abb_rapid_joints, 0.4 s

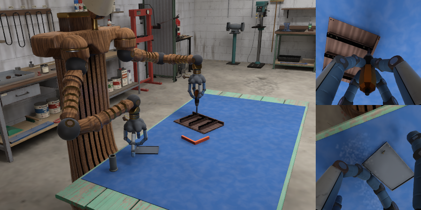R joints 61 61 -111 137 55 -98 54, 411 -158 53, 0 0 -100, 90 44 0, 0, tips 0 -8 163, 118 0 176, 0 8 162, -119 0 175. L joints 91 75 -89 116 78 -95 -21, 512 537 175, 1 -2 -100, -71 71 -3, 24, tips 0 20 179, 22 0 178, 0 -24 179, -21 -1 178. Torso joints 314. Base. Camera 1338 -1448 866, -48 81 -33, 87 50 -3
T_ROB_R: MoveAbsJ [60.8,61.0,-111.3,137.5,55.4,-98.2,53.8], vmax, fine, tool0;
T_ROB_R: g_MoveTo 0.0;
T_ROB_R: Set_thumb [0.0,-7.9,162.6];
T_ROB_R: Set_index [118.4,-0.2,175.6];
T_ROB_R: Set_middle [-0.2,8.0,162.1];
T_ROB_R: Set_ring [-118.8,-0.2,175.4];
T_ROB_L: MoveAbsJ [91.1,75.5,-89.5,116.2,77.7,-95.4,-20.6], vmax, fine, tool0;
T_ROB_L: g_MoveTo 24.4;
T_ROB_L: Set_thumb [0.0,20.4,179.2];
T_ROB_L: Set_index [21.5,-0.1,178.1];
T_ROB_L: Set_middle [0.3,-23.6,179.0];
T_ROB_L: Set_ring [-20.9,-0.7,178.1];
Set_torso [313.6];
Set_base [0.0,0.0,0.0];

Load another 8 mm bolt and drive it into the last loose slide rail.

T_ROB_R: MoveAbsJ [60.7,61.0,-111.3,137.4,55.4,-98.3,53.8], vmax, fine, tool0;
T_ROB_R: Set_thumb [0.0,-4.9,160.5];
T_ROB_R: Set_middle [-0.2,3.3,159.0];
T_ROB_R: Set_ring [-119.3,-0.2,175.4];
T_ROB_L: MoveAbsJ [91.0,75.4,-89.4,116.2,77.8,-95.4,-20.7], vmax, fine, tool0;
T_ROB_L: g_MoveTo 9.2;
T_ROB_L: Set_thumb [2.0,-6.6,162.2];
T_ROB_L: Set_index [-6.4,0.3,161.1];
T_ROB_L: Set_middle [-0.6,15.4,152.0];
T_ROB_L: Set_ring [8.1,0.3,160.1];
Set_base [0.0,0.1,0.0];
